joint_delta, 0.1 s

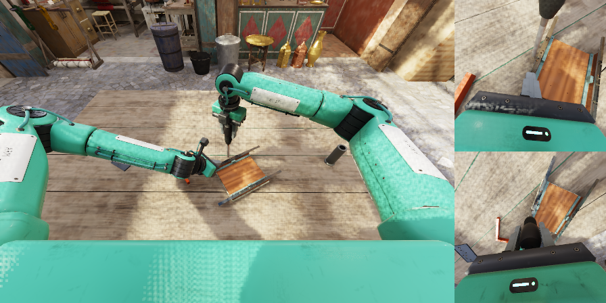R joints 80 18 -79 95 -98 98 106, 564 -5 199, -2 1 -100, -50 -86 0, 37. L joints 84 37 -121 121 14 -41 -100, 520 42 53, 50 -51 -70, -71 -70 0, 0. Torso joints 616. Base. Head 0 52. Camera 130 1 640, 61 0 -79, 0 -100 0

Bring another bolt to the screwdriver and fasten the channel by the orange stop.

R501500500499501501500490 L498496496494505501499500 B500500500 E500500
